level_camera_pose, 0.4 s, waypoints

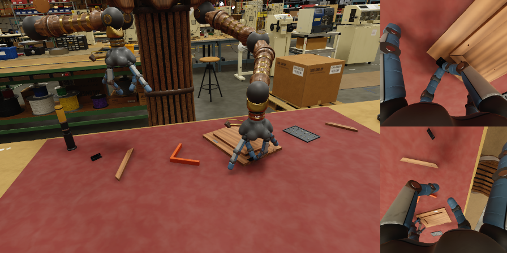R -300 293 991, 0 100 0, 58 0 81, 38, tips 0 -29 179, 146 0 158, -1 29 179, -146 0 158. L 240 556 816, 3 100 5, -52 -2 85, 0, tips 0 8 178, 127 0 172, 0 -9 178, -131 0 170. Base. Camera 589, -2 44 90, 100 5 0
R425573498500600500558500581038t500500500i500500500m500500500r500500500 L560639454503600505448498585000t500500500i500500500m500500500r500500500 B500500500

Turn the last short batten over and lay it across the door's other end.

Rm500501501 L560639454503600505448498585009t500506501i517500487m500495501r490500493
